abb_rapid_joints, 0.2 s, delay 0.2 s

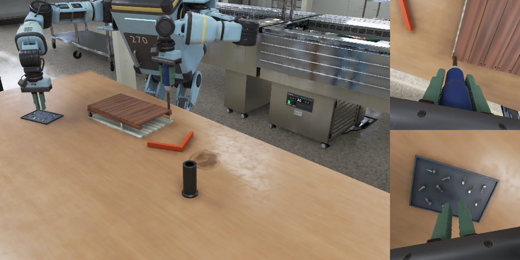R joints 124 31 -121 75 -77 65 10, 600 -245 44, 0 0 -100, 49 -87 0, 12. L joints 114 61 -80 120 -89 97 47, 435 281 180, 0 1 -100, -21 -98 -1, 34. Torso joints 389. Base. Camera 1590 935 619, -81 -38 -44, -42 91 0
T_ROB_R: MoveAbsJ [124.2,30.9,-121.0,75.0,-76.7,64.7,10.4], vmax, fine, tool0;
T_ROB_R: g_MoveTo 12.0;
T_ROB_L: MoveAbsJ [114.1,60.8,-80.0,120.4,-88.6,96.6,47.2], vmax, fine, tool0;
T_ROB_L: g_MoveTo 34.4;
Set_torso [389.4];
Set_base [0.0,0.0,0.0];

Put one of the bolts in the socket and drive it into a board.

T_ROB_R: MoveAbsJ [123.1,29.1,-118.9,73.8,-77.7,65.9,-6.6], vmax, fine, tool0;
T_ROB_L: MoveAbsJ [113.5,60.9,-80.3,120.4,-89.3,95.8,46.8], vmax, fine, tool0;
T_ROB_L: g_MoveTo 20.1;
Set_base [0.1,0.2,0.0];
